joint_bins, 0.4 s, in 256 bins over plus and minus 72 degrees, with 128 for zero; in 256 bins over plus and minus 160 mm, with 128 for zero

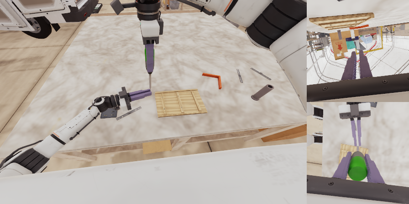R joints 102 10 -86 69 -81 100 -33, 519 -31 293, 0 1 -100, 100 4 0, 38. L joints 29 29 -49 79 -44 41 -99, 516 -22 118, 27 -96 -6, 96 27 0, 9. Torso joints 368. Base. Camera 142 -8 565, 56 -6 -82, -11 -99 0

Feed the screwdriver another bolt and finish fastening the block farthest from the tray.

127 133 128 132 127 127 126 56 129 132 126 131 128 128 135 19 128 128 128 128
